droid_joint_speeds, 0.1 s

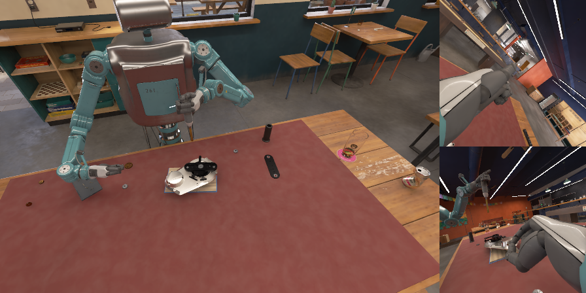R joints 15 33 -5 73 121 -82 -43, 406 -226 115, -32 86 -40, 78 48 41, 0, tips 18 41 106, 19 53 108, 7 45 63. L joints 42 38 -32 131 48 -36 106, 460 28 436, 0 -100 5, -100 0 3, 0, tips 65 -95 79, 22 -42 76, 5 -41 75. Torso joints 313. Base. Camera 1103 17 850, -67 21 -71, 29 96 1

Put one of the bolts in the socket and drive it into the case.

[-0.08, -0.28, -0.02, -0.01, 0.13, 0.29, 0.38, 1.00, 0.000, 0.000, 0.000, 0.000, 0.000, 0.000, 0.000, 0.000, 0.000, 0.19, -0.58, -0.35, -0.13, -0.50, -0.28, 0.15, 1.00, 0.000, 0.000, 0.000, 0.000, 0.000, 0.000, 0.000, 0.000, 0.000, 0.013, 0.000, 0.000, 0.00]
